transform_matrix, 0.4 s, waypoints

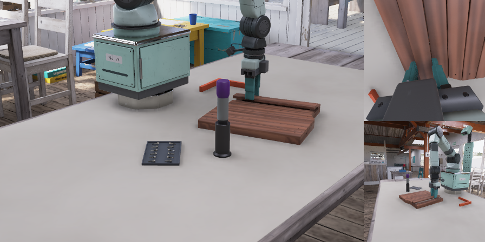R 330 161 49, -1 -1 -100, 23 -97 1, 34. Camera 1287 -1265 583, -62 70 -34, 75 66 -1
matrix: 0.972 0.234 -0.006 0.330 0.234 -0.972 -0.008 0.161 -0.008 0.006 -1.000 0.049; gripper: 0.034

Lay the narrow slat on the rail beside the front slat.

matrix: 0.972 0.235 -0.024 0.330 0.235 -0.972 0.001 0.161 -0.023 -0.006 -1.000 0.046; gripper: 0.000
